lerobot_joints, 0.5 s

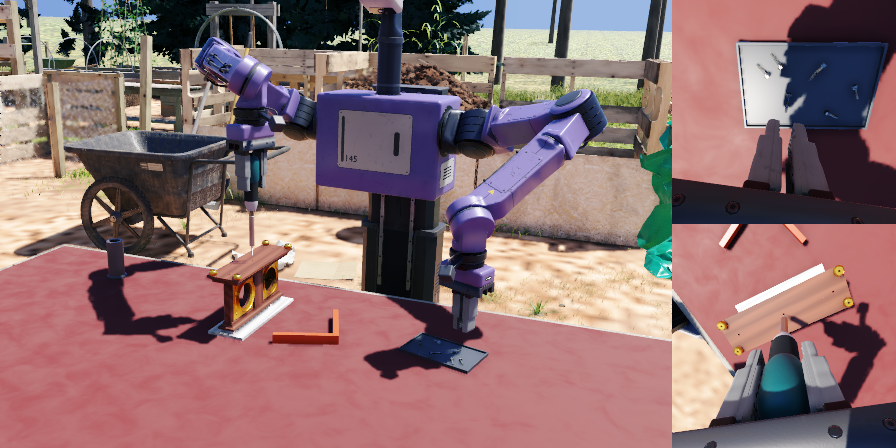R joints 127 25 62 87 93 101 -59, 525 -100 297, 0 0 -100, 98 -18 0, 35. L joints 124 58 30 105 -59 -70 -146, 466 350 62, -3 1 -100, -34 -94 0, 11. Torso joints 719. Base. Camera 1642 650 593, -86 -43 -27, -45 89 2
{"right_j1.pos": 126.9, "right_j2.pos": 25.3, "right_j3.pos": 62.4, "right_j4.pos": 86.8, "right_j5.pos": 92.7, "right_j6.pos": 100.5, "right_j7.pos": -59.3, "right_grip.pos": 37, "left_j1.pos": 124.3, "left_j2.pos": 58.0, "left_j3.pos": 29.7, "left_j4.pos": 105.2, "left_j5.pos": -59.3, "left_j6.pos": -69.6, "left_j7.pos": -146.2, "left_grip.pos": 12, "t1.pos": 719.3, "forward.pos": 0.0, "left.pos": 0.0, "turn_left.pos": 0.0}

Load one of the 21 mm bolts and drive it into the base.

{"right_j1.pos": 126.0, "right_j2.pos": 25.7, "right_j3.pos": 62.2, "right_j4.pos": 87.7, "right_j5.pos": 92.4, "right_j6.pos": 99.2, "right_j7.pos": -58.2, "right_grip.pos": 26, "left_j1.pos": 124.4, "left_j2.pos": 58.0, "left_j3.pos": 29.7, "left_j4.pos": 105.2, "left_j5.pos": -59.4, "left_j6.pos": -69.7, "left_j7.pos": -146.2, "left_grip.pos": 12, "t1.pos": 719.4, "forward.pos": 0.0, "left.pos": 0.0, "turn_left.pos": 0.0}
